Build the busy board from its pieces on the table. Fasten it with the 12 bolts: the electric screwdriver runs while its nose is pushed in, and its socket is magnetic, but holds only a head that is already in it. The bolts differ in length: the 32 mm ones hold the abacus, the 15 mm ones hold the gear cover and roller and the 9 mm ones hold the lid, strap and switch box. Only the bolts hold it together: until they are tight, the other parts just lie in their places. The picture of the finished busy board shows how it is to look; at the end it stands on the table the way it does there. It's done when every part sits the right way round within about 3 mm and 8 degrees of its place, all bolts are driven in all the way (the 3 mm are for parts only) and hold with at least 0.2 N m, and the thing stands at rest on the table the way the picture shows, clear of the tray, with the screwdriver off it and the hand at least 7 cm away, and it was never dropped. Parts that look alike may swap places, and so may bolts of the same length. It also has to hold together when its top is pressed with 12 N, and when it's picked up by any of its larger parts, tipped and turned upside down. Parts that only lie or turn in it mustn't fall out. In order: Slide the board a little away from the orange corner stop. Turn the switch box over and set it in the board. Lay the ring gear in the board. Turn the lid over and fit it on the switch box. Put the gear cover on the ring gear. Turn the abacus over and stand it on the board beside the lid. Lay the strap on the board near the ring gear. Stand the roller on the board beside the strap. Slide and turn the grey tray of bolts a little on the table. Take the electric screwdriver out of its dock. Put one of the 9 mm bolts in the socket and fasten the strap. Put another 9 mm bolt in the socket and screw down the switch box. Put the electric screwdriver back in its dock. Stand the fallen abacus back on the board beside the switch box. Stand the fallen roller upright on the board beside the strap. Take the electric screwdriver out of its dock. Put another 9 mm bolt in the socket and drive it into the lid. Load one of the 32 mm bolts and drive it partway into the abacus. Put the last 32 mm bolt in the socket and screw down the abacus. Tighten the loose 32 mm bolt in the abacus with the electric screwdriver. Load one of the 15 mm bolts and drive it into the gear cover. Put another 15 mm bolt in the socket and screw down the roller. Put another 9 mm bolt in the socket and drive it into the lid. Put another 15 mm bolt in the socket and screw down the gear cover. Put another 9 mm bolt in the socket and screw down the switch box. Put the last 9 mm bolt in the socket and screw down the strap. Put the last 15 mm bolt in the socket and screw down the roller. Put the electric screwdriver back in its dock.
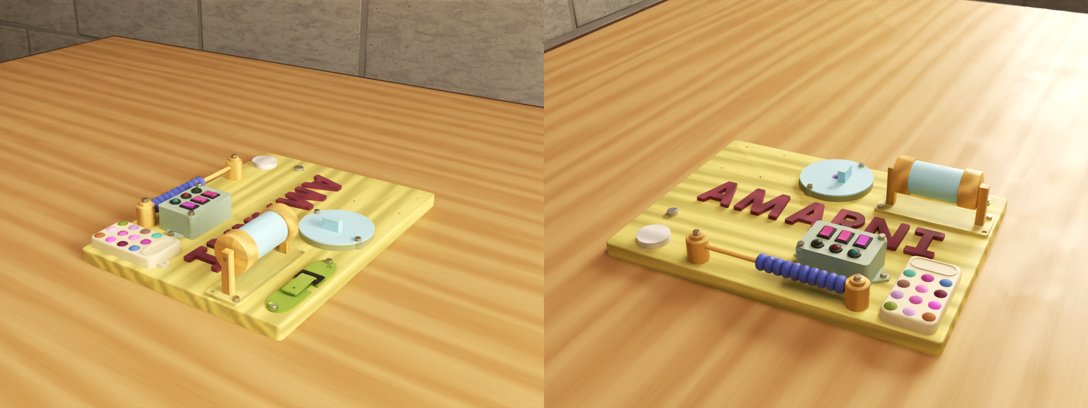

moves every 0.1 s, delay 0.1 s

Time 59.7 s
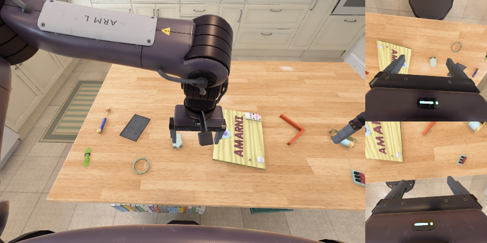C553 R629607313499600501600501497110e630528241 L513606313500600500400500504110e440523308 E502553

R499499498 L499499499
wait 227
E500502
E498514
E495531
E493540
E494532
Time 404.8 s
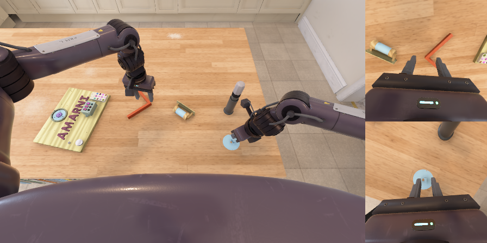C562 R560661320488596524590500545026e628566268 L462650357500600500402500522052e414560307 E500562

R499499499500500500503
R499499499500500500495
hold
hold
R500500499500500500505
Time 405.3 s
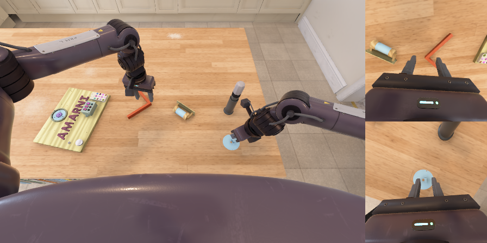C562 R559660320488596524590500545029e628566268 L462650357500600500402500522052e414560307 E500562

hold
hold
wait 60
R500502498
R500506496
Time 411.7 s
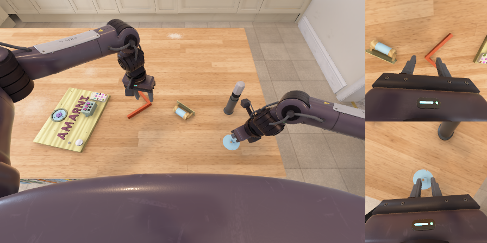C562 R560661320488596524590501545024e628566268 L462650357500600500402500522052e414560307 E500562

R501512494
R501517493500499501500
R500519495
R499517497
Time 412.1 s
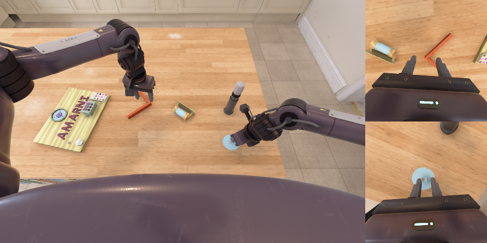C562 R560667318487596523589501545024e628567267 L462650357500600500402500522052e414560307 E500562

R498514499
R498512501
R498509501
R498505500
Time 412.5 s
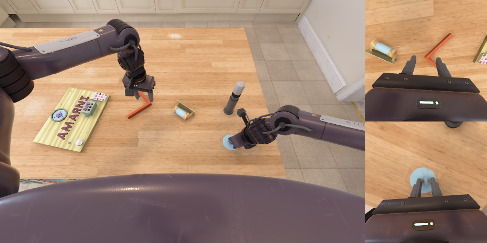C562 R560673318487596524589501545024e627570268 L462650357500600500402500522052e414560307 E500562

R499502500
hold
hold
R499501500500500500476
hold
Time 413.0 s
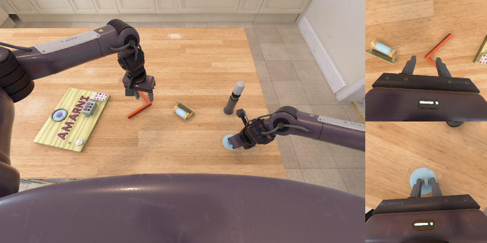C562 R559674318487596524589501545024e626571269 L462650358500600500402500522052e414561307 E500562

hold
hold
hold
hold
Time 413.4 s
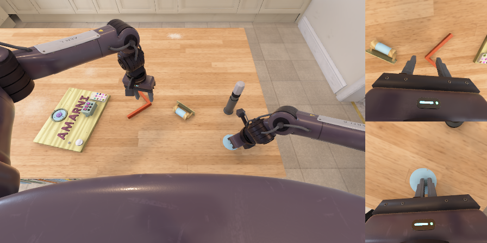C562 R559674318487596524589501545007e626571269 L462650358500600500402500522052e414561307 E500562

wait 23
R499500499
R499499499
R499493498
R499486498
R500482499
R500480499e502491502
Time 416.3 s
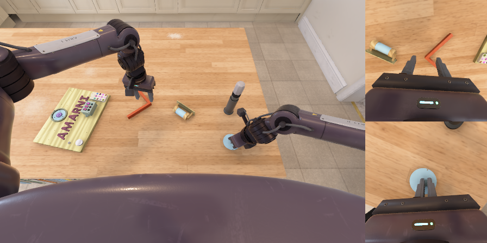C562 R559671318486596524589501545007e627570268 L462650357500600500402500522052e414560306 E500562

R500482499
R499486500
R499491500
hold
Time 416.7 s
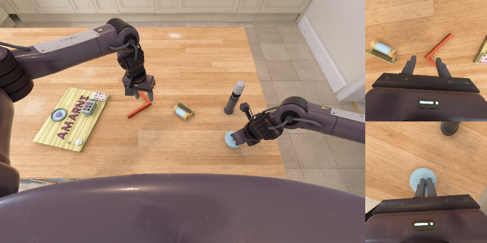C562 R559663318487596524589501545007e628566268 L462649357500600500402500522052e414560307 E500562

R500499499
hold
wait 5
B500502500
B500507500
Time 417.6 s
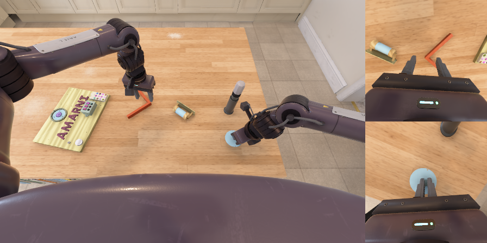C562 R559663318487596524589501545007e628566268 L462649357500600500402500522052e414560307 E500562

B500514500
B500521500
B500528500
B500534500
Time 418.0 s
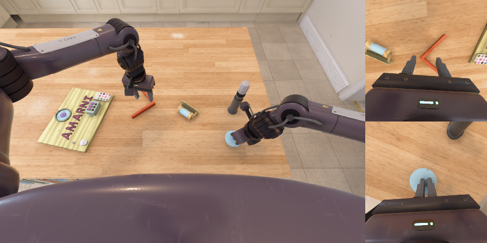C562 R559663318486596524589502545007e628566268 L461649357500600500402500522052e414560306 E500562

B500540500
B500545500
B500549500
B500554500
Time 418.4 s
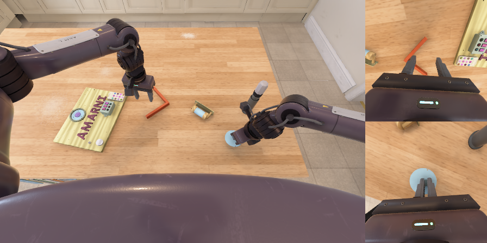C562 R559663318486596524589501545007e630566268 L462649357500600500402500522052e416560307 E500562

B500559500
B500562500
B500565500
B500567500
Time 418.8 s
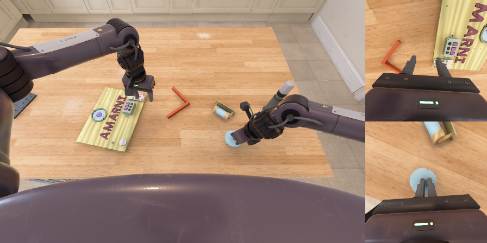C562 R559663318487596524589501545007e631566268 L462649357500600500402500522052e417560307 E500562

B500569500
B500570500
B500571500
B500571500
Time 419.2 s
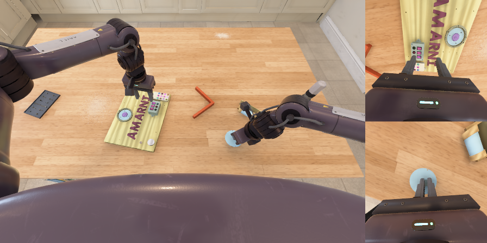C562 R559663318487596524589501545007e632566268 L462649357500600500402500522052e418560307 E500562

B500569500
B500567500
B500566500
B500563500
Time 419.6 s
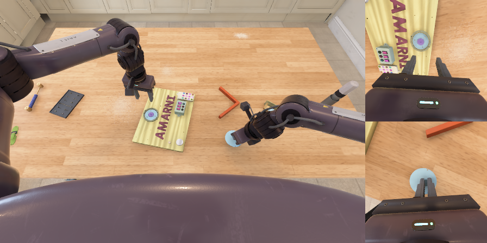C562 R559663318487596524589501545007e632566268 L462649357500600500402500522052e418560307 E500562

B500560500
B500556500
B500552500
B500546500
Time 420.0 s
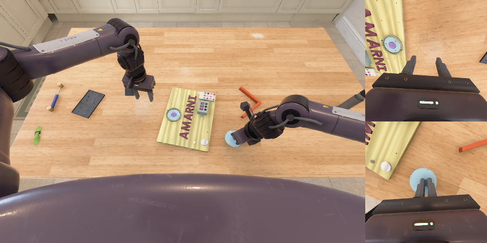C562 R560663318487596524589501545007e632566268 L462650357500600500402500522052e417560307 E500562

B501541500
B501535500
B500530500
B499523500
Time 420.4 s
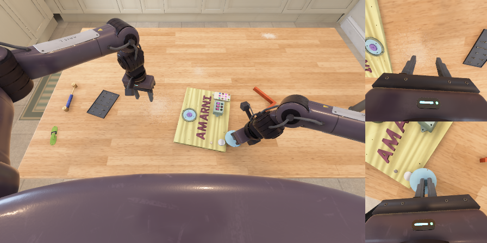C562 R560663318487596524589501545007e630566268 L462650357500600500402500522052e416560307 E500562

B500517500
B500510500
hold
hold
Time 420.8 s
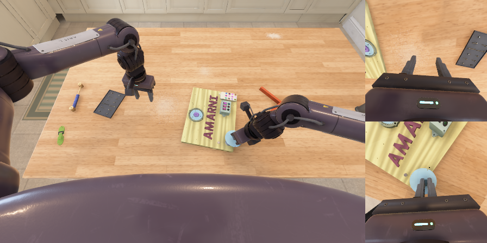C562 R560662318487596524589501545007e629566268 L463650357500600500402500522052e415560307 E500562

hold
hold
hold
hold
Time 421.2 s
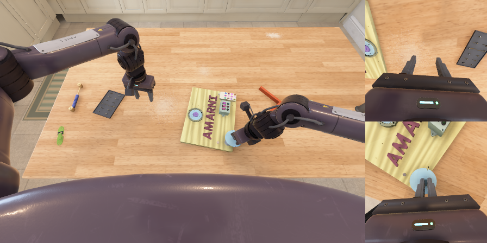C562 R559663318486596524589501545007e628566268 L462649357500600500402500522052e414560307 E500562

hold
hold
hold
hold
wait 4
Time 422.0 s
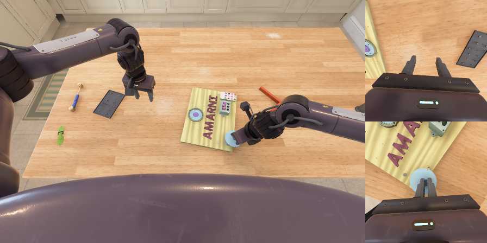C562 R559663318487596524589501545007e628566268 L462649357500600500402500522052e414560307 E500562

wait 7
R498499500500499500500
R494499503500497500500
R488498508500493499500
R480498515499488499500
R475498521499484499500
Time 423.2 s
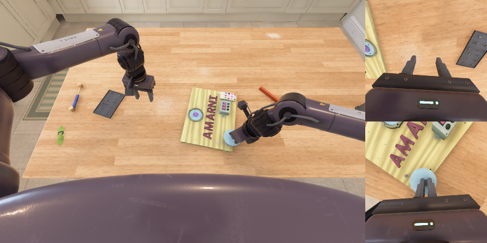C562 R557662320486596523586501550007e626567271 L462649358500600500402500522052e414560307 E500562

R470498524499482499500
R467496526500480499500
R465495527500479500500
R466495527500479500500
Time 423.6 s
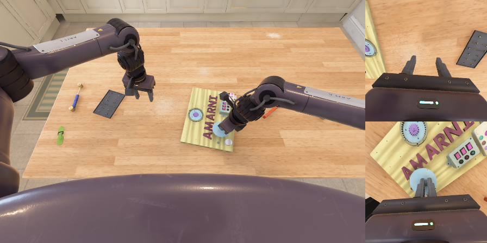C562 R545662330482597517570501572007e617571284 L462650357500600500402500522052e414560306 E500562

R467496526500479500500e467499533
R467496527501479500500
R469496527501480501500
R472499524501482501500
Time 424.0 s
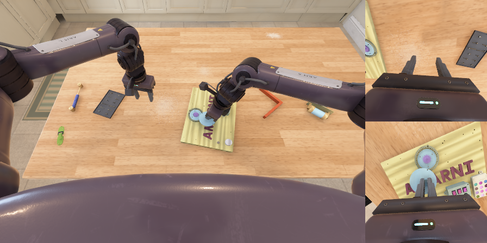C562 R530660343477597510543501590007e604571298 L462649357500600500402500522052e414560306 E500562

R479504518501486501500
R485507511501491501500
R493510504501495501500
R498512500
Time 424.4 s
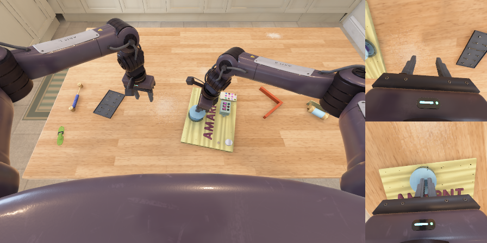C562 R521662351474596505522501597007e593571304 L462650357500600500402500522052e414560306 E500562

R501509499
R501505499
hold
hold
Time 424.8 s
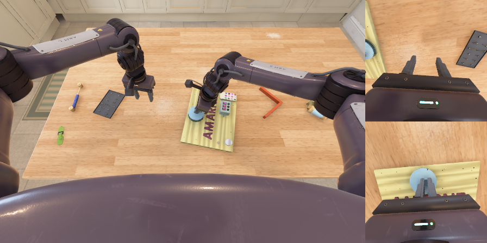C562 R520666352473596505521500598007e591573304 L462649357500600500402500522052e414560306 E500562

hold
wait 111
R500500498
R500501498
R500502498
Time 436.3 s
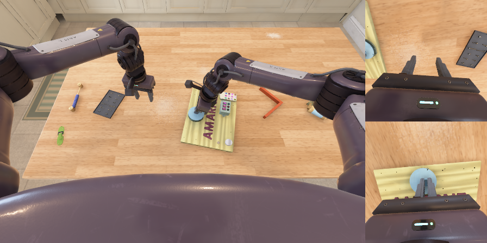C562 R520666352473596505521501598007e591573304 L462650357500600500402500522052e414560306 E500562

R500502498
R500501499
R500501499
R500501499
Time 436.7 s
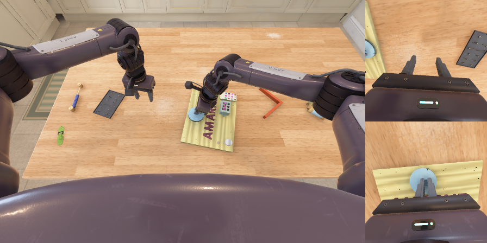C562 R520667352473596505521501598007e591574304 L462650357500600500402500522052e414560306 E500562

R501501499
R501500500
R501499500
hold
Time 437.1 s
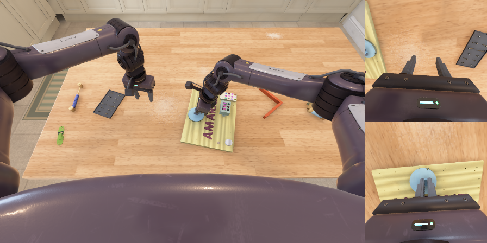C562 R520668352473596505521501598007e591574304 L462650357500600500402500522052e414560306 E500562

R500499500
R500500499
R500501497
R501501497
hold
